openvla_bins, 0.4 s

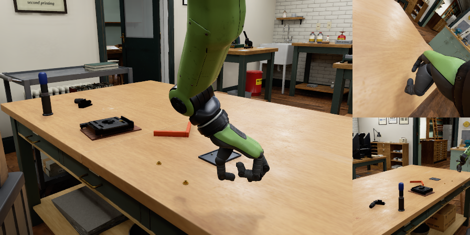R 138 140 630, 2 96 27, 99 1 -11, 13, tips 18 27 106, 18 67 108, 7 44 74, -10 40 66. Base. Camera 389, -1 -96 -29

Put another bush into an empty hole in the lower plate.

125 126 136 129 124 126 34 128 128 128 128 128 128 128 128 128 128 128 128 129 128 128
